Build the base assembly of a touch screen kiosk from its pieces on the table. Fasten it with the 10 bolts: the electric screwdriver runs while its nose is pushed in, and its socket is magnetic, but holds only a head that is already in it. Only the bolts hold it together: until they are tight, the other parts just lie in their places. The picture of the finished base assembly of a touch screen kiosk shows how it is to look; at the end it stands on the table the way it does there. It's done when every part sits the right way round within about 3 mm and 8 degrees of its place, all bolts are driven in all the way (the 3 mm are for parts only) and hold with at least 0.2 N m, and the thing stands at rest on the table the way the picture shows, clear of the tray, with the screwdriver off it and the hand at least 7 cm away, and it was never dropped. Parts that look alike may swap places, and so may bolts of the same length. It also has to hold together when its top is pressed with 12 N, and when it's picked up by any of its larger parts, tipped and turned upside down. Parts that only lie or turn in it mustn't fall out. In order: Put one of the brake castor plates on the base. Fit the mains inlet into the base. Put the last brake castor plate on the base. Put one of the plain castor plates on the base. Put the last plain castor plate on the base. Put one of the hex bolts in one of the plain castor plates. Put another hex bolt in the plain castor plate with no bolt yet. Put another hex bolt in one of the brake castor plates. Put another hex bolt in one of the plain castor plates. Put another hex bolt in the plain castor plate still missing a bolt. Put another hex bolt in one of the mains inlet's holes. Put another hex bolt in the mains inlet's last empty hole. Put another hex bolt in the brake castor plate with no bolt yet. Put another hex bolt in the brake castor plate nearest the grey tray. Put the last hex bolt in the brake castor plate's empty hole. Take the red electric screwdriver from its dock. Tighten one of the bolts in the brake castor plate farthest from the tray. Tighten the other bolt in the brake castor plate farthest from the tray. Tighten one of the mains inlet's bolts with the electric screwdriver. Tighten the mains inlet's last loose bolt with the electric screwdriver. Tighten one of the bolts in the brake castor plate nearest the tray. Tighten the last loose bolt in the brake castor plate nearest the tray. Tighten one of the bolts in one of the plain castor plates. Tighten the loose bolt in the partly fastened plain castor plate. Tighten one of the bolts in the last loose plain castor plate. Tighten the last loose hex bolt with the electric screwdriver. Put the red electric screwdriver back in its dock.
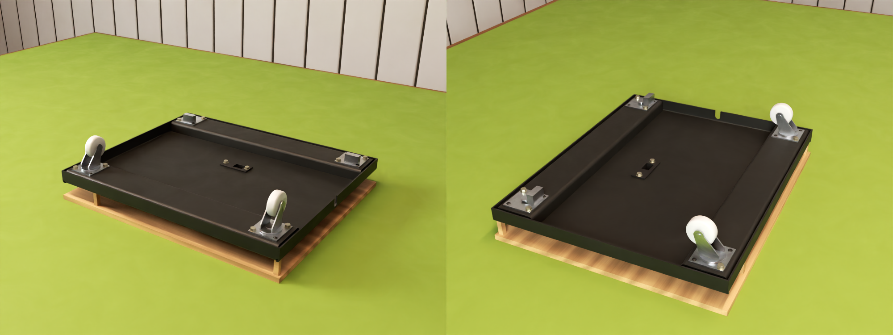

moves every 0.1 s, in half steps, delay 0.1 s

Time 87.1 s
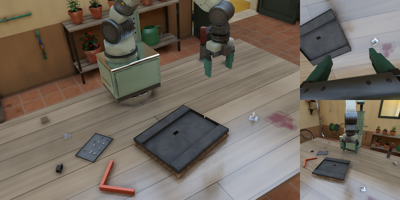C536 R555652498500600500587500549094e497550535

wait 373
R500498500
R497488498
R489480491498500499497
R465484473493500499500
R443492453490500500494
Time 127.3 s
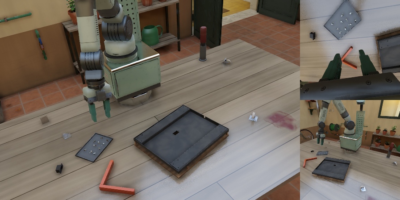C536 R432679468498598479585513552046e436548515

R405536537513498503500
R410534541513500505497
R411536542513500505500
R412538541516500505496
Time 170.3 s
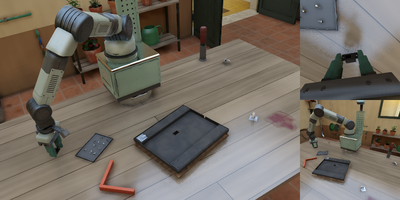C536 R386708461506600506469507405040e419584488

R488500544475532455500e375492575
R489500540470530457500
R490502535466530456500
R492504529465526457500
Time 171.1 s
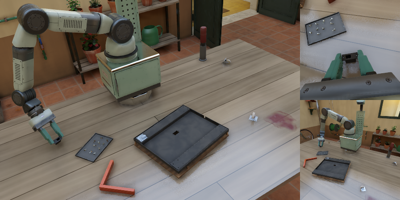C536 R382709477555568452435498424040e374596525

R491512521468514463500
R493524515478510476500
R497532508490506487500
R500528503
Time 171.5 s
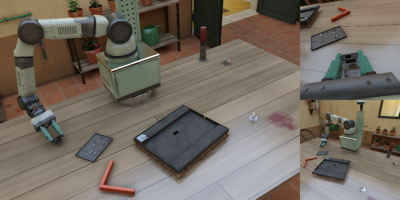C536 R381713480562544435428499430040e366612535

R502518501
hold
hold
hold
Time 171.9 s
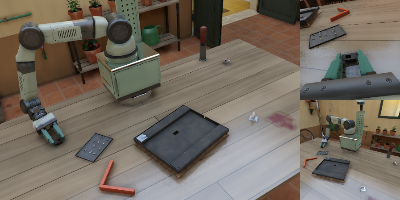C536 R381715481563542434428500431040e366614535

hold
hold
R500506500502500501514
R500506500502500501509
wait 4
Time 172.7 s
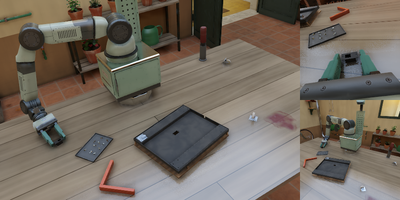C536 R381716481563543435428500431049e366614535

hold
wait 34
R499496502
R492490507
R489482511505500504500
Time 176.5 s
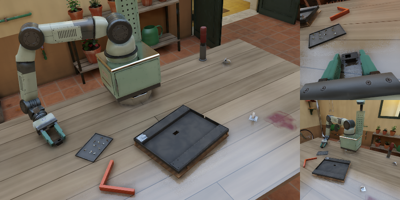C536 R380715481562543435428500431049e366613535

R487470513518500516500
R493464509529500528500
R499466502537500537500
R504478495542500540500
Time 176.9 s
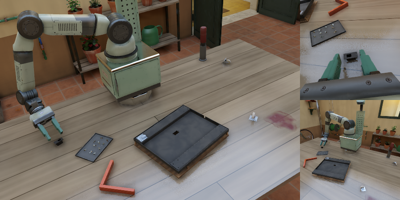C536 R378709483553564444428500431049e372595529

R507482491544500542500
R509486489544500542504
R509488492544500542500
R509490492544498542500
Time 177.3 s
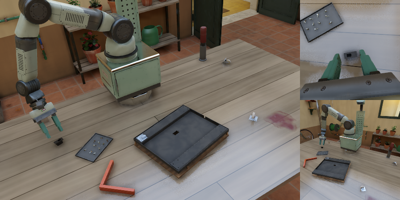C536 R380705481529591469428500431052e391577514

R508496493542500540500
R508506493534500534497
R505516497521500522500
R500522500511500509500
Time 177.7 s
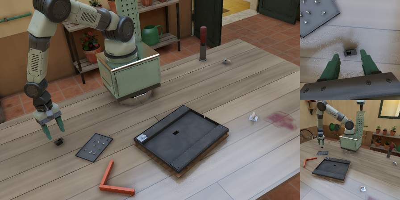C536 R381706480507599492428499431050e411575498

R500516500
hold
hold
hold
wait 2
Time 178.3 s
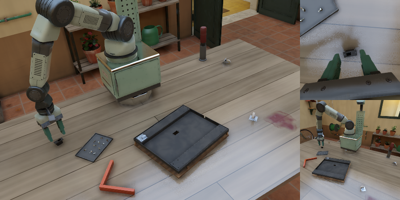C536 R381708480506600494428500431050e412577496

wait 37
R500504500
R501512498500498503500
R501522498
R504528498
R501526498502500501500
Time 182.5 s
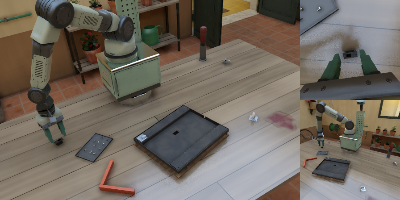C536 R381711480505600494428499430050e411579495

R501522498
R501516498
hold
hold
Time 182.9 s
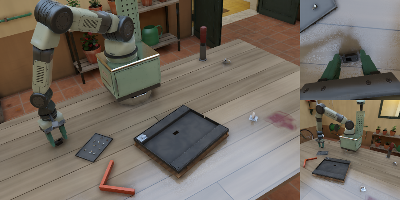C536 R382715480504600495428499430050e410582494

hold
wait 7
R500500500500500500460
R500500500500500500460
R500500500500500500460
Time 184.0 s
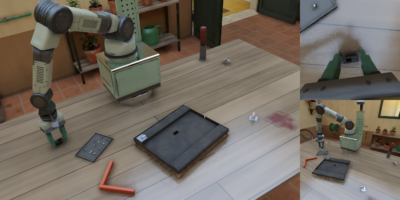C536 R382715480504600495428499430040e410582494

R500500500500500500490
R500500500500500500490
R500500500500500500490
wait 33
R500498500
R500486500
R507474498
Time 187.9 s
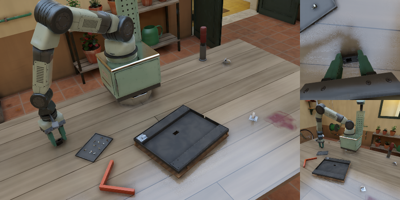C536 R382714480504600495428499430040e410581494

R531460486
R558454474
R580462466
R595474463
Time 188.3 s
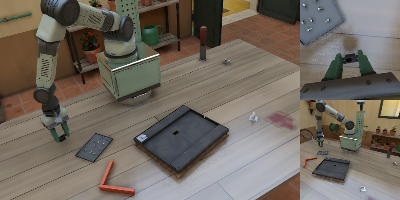C536 R392706475504600494428499430040e421574494

R605480463
R607480467
R606480471
R604480474498502499500
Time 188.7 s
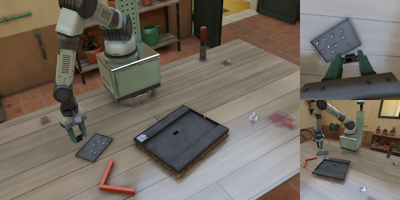C536 R415702467504600494428499430040e439569492

R606484479
R612488481
R611492488
R613492492
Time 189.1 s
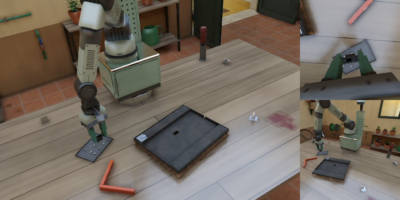C536 R438699463504600494428499431040e456566493

R612494499
R612496506501502498500
R609498509
R610498512
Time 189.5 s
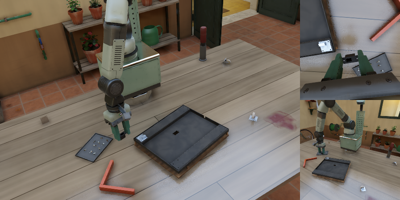C536 R462698464505600494427499432040e473565497

R610500515498500499500
R612504519
R606506524
R603508530
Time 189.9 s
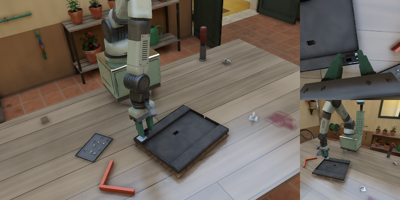C536 R485698468505600493427499432040e489565504

R607510535
R601512536500502500500
R591518536
R575524534
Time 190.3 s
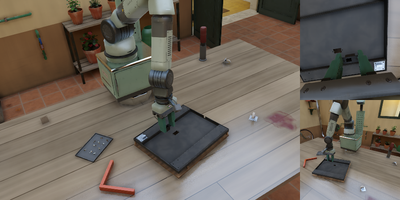C536 R506701475505600493426499432040e504569513

R545528520
R518528509
R506516502
hold
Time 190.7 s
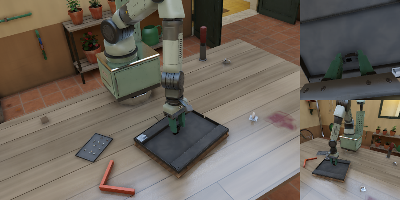C536 R512706478505600493426499432040e508572513

hold
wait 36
R500502500
R497504500
R496506499
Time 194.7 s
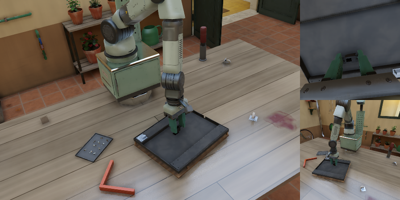C536 R512707478505600493426499432040e508572512

R494508501
R496508502501500498500
hold
hold
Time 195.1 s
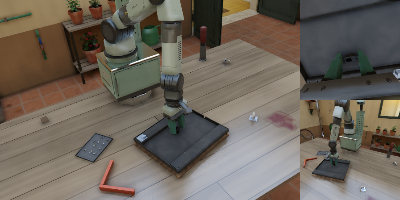C536 R511708478506600494426500432040e506573510

R500500500
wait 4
R498502499
R498504499
R500504500
hold
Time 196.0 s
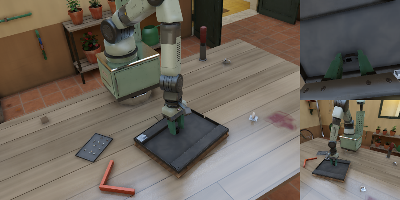C536 R511709478506600494426500432040e506573509

R500502500
R500504500
R500504500
hold
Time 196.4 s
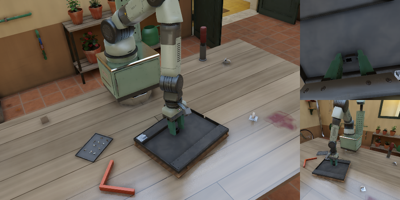C536 R511709478506600494426500432040e506574509

R500500500
hold
hold
hold
hold
hold
hold
R500502500
R500504500
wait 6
R500506500
hold
hold
hold
R499504502
hold
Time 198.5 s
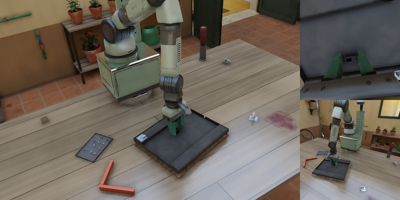C536 R511709478505600494426500432040e506574509

R502506501
R503506500
hold
R501504498
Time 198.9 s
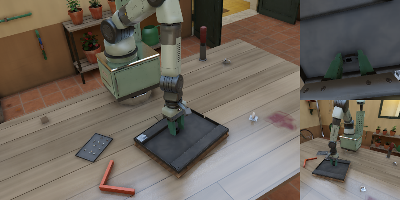C536 R511709478505600494426499432040e506574509

R501504496
hold
R498506499
R496506499
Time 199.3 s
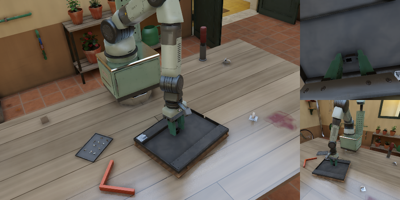C536 R511709478506600494426500432040e506574509

hold
R496504502
R493506502
R493506505
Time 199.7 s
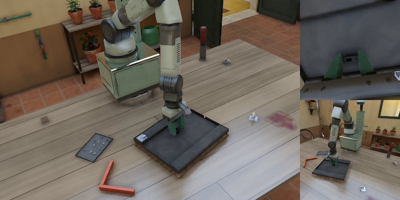C536 R511709478506600494426500432040e505574508

hold
R500506503
R503506505
R506504505
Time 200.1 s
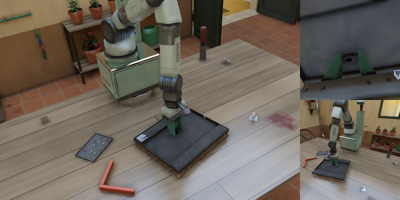C536 R511709478505600493426499432040e505574509

R507506501
R507506498
R504504498
R501504498
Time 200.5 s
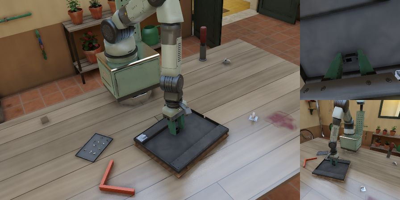C536 R512709478506600494426500432040e506574509

R498504499
R498506499
hold
hold
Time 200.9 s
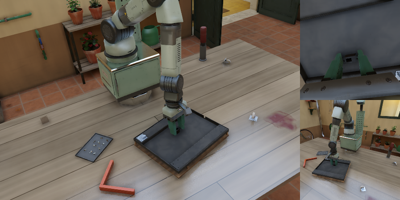C536 R512709478506600494426500432040e506574509

hold
R499506494
hold
R499506492
R499504492
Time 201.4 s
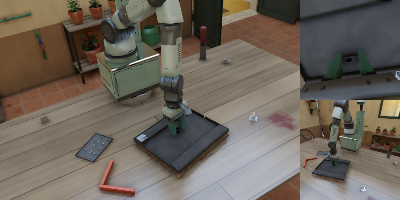C536 R512709478506600495426501432040e506574509

R499504489
R499504489
R499504489
R498504486
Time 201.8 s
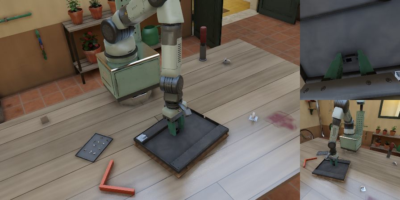C536 R511710478506600496426501432040e507575509

R501502493
R500502497
R498502499498500499500
R498502499503502500500
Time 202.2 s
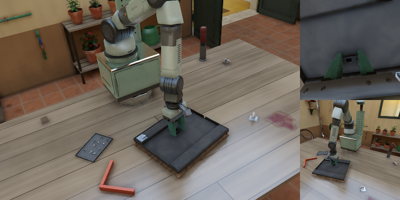C536 R511710478506600495426501433040e506575508

R500504500
R500504500500500500500
R500504500501500498500
R500506500
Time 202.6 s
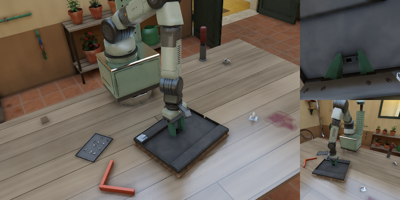C536 R511711478507600496426502433040e506576507

R500506500
R501506498
R501506498
R501506498500500497500
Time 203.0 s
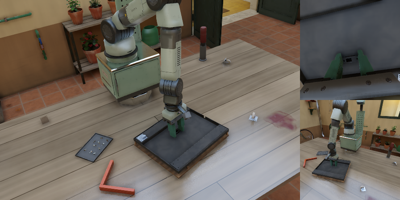C536 R511712478506600497426503433040e506577507

R500506500
R500504500
R503506500
R502506501
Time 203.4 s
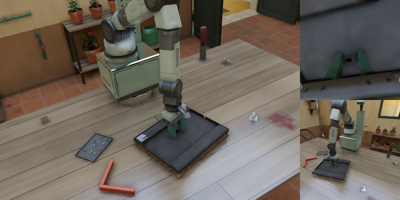C536 R511713478507600496426503433040e504577505

R502508501
R500506500
R500506500502498501500
hold
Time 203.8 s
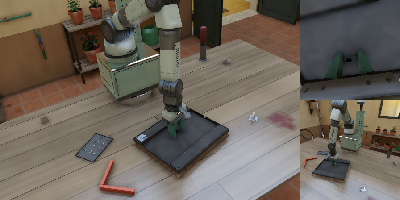C536 R511713478507600496426503433040e505577506

hold
R500500500500500500500
hold
hold
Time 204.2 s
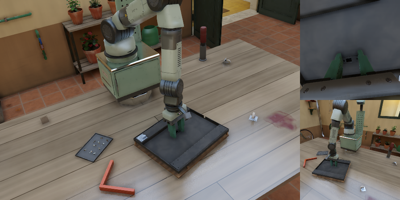C536 R511713478506600496426502433040e506577506

hold
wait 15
R500500500500500500514
R500500500500500500507
hold
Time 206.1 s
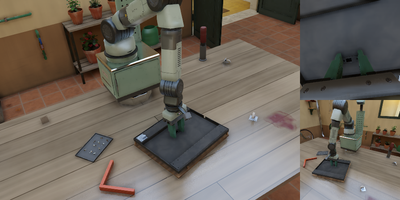C536 R511713478506600496426502433048e506577507

hold
hold
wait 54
R500498500
R498486499
